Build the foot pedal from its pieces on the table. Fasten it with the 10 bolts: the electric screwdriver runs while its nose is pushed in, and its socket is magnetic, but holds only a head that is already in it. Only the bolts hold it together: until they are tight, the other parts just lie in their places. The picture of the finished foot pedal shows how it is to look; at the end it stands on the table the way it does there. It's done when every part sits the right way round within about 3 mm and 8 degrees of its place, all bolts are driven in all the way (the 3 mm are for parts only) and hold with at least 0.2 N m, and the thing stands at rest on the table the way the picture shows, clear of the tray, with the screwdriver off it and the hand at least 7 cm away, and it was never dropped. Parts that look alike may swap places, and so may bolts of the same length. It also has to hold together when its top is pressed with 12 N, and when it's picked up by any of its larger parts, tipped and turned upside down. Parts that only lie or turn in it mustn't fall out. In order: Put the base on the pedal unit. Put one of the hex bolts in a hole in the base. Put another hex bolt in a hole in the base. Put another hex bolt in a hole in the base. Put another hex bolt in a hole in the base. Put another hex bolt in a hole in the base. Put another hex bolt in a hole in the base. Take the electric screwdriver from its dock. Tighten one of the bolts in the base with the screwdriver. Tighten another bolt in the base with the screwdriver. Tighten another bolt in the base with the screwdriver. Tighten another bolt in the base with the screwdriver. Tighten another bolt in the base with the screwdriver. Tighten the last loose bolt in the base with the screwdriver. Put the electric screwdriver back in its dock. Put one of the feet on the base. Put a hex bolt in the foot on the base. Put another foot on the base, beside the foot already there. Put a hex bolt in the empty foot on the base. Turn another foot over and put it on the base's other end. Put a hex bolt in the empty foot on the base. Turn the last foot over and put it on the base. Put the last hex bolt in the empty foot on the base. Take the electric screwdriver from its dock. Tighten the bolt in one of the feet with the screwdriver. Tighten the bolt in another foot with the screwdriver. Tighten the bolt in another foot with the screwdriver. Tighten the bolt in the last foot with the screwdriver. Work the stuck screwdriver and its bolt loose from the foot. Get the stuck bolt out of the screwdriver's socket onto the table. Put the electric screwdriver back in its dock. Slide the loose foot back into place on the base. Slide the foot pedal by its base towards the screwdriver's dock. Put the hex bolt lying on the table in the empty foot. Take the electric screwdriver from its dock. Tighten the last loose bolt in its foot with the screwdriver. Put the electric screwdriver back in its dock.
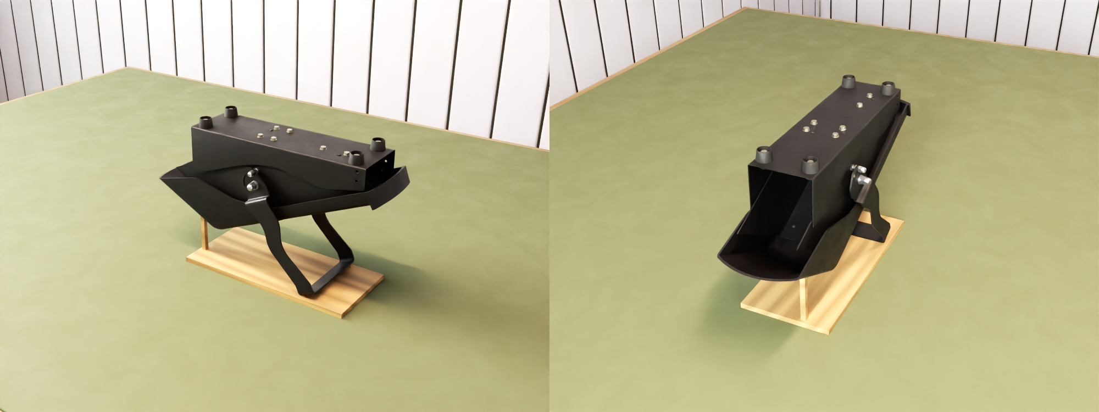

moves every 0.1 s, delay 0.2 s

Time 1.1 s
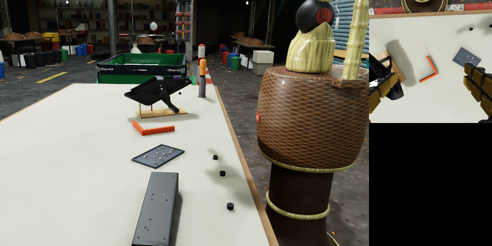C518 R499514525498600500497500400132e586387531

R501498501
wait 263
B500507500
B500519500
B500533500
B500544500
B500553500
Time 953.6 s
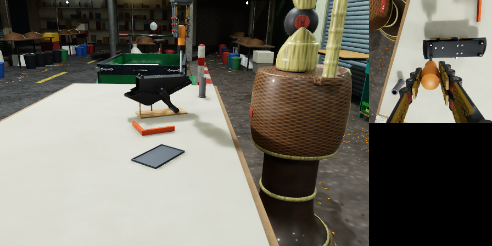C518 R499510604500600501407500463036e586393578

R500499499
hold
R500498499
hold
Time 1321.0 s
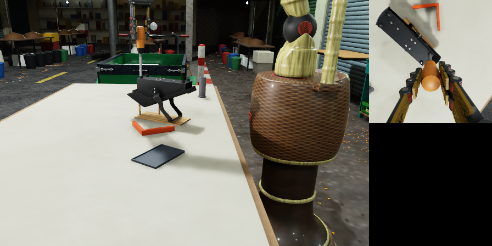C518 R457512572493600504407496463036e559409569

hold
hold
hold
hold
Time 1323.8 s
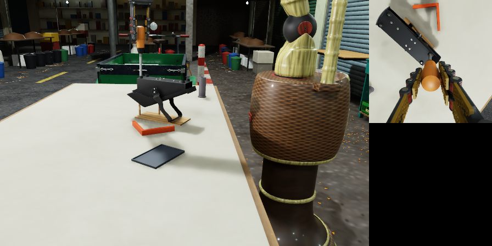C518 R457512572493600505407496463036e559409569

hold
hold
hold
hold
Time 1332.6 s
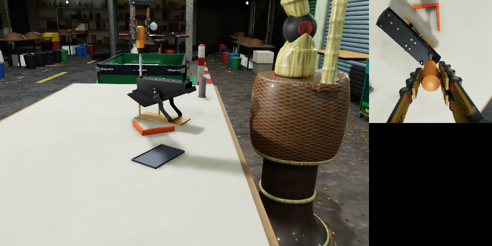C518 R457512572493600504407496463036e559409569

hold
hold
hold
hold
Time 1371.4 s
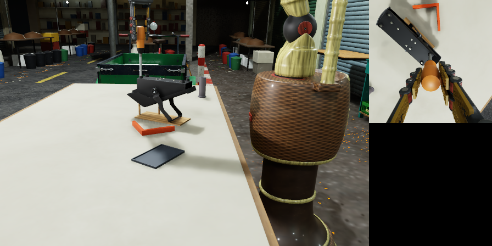C518 R457512572494600505407496463036e559409569

hold
hold
hold
hold
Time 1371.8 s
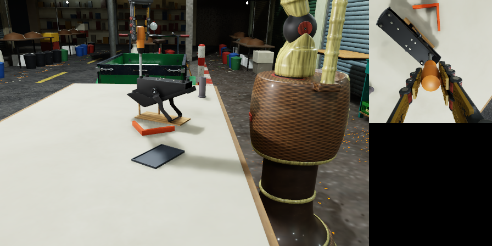C518 R457512572494600504407496463036e559409569

hold
hold
hold
hold
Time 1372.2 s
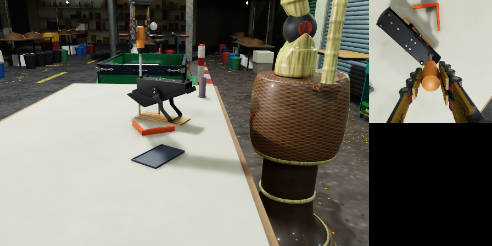C518 R457512572494600504407496463036e559409569

hold
hold
hold
hold
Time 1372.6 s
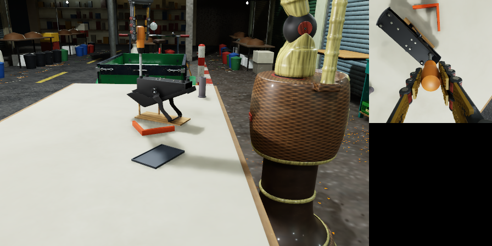C518 R457512572494600504407496463036e559409569

hold
hold
hold
hold
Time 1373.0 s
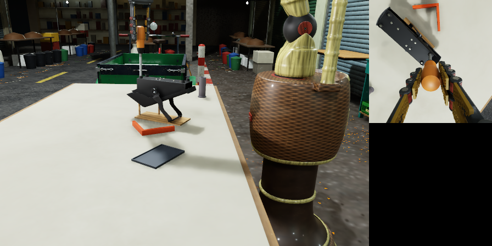C518 R457512572494600504407496463036e559409569

hold
hold
hold
hold
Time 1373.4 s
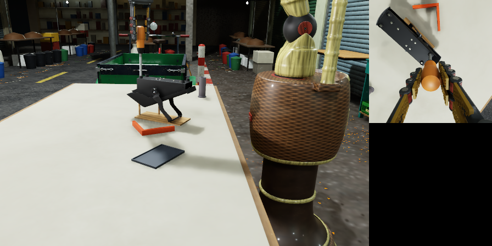C518 R457512572494600504407496463036e559409569

hold
hold
hold
hold
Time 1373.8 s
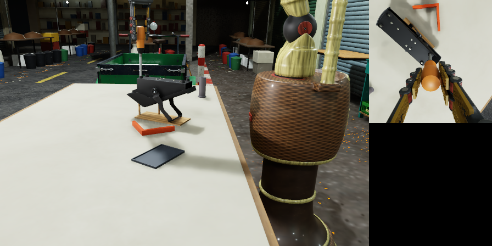C518 R457512572494600504407496463036e559409569

hold
hold
hold
hold
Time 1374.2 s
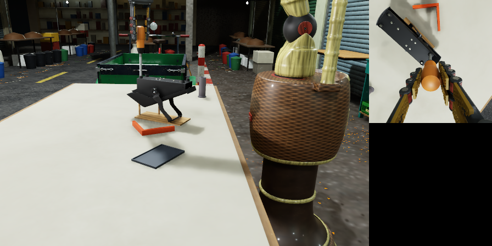C518 R457512572494600504407496463036e559409569

hold
hold
hold
hold
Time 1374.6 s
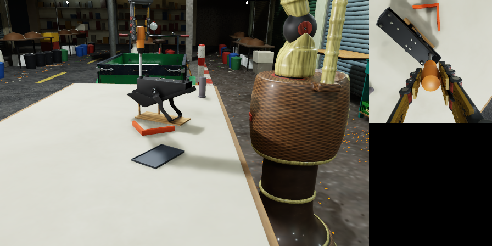C518 R457512572494600504407496463036e559409569

hold
hold
hold
hold
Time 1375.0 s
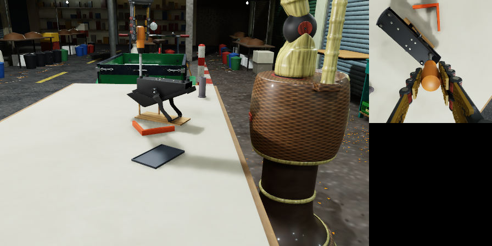C518 R457512572494600504407496463036e559409569

hold
hold
hold
hold
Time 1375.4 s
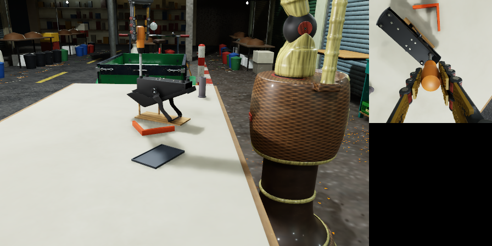C518 R457512572494600504407496463036e559409569

hold
hold
hold
hold
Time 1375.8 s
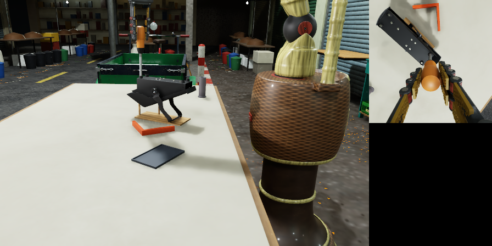C518 R457512572494600504407496463036e559409569

hold
hold
hold
hold
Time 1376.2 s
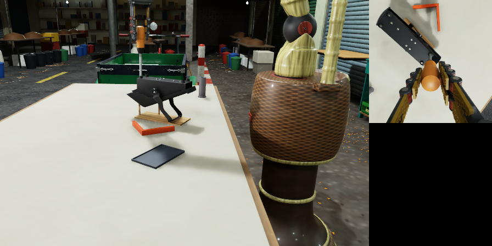C518 R457512572494600504407496463036e559409569

hold
hold
hold
hold
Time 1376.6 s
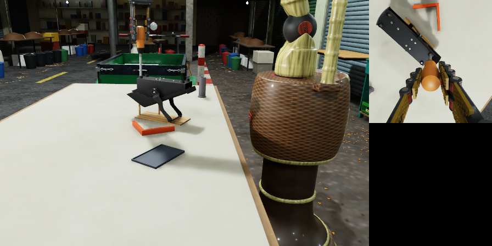C518 R457512572494600504407496463036e559409569

hold
hold
hold
hold
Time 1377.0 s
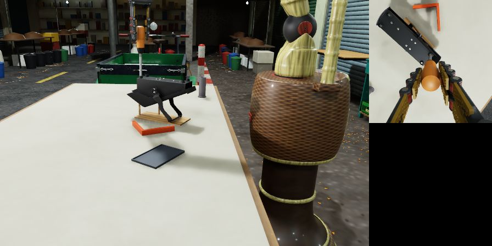C518 R457512572494600504407496463036e559409569

hold
hold
hold
hold
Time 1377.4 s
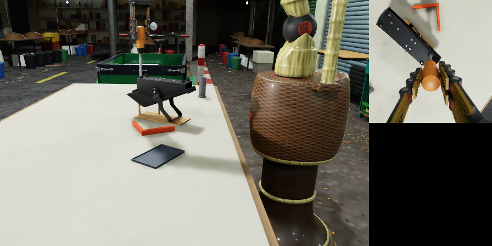C518 R457512572494600504407496463036e559409569

hold
hold
hold
hold
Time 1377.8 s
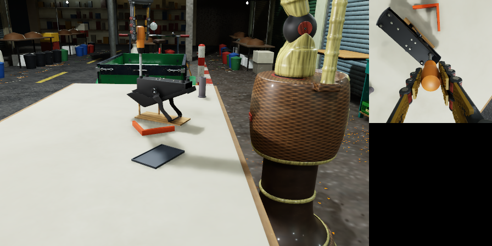C518 R457512572494600504407496463036e559409569

hold
hold
hold
hold
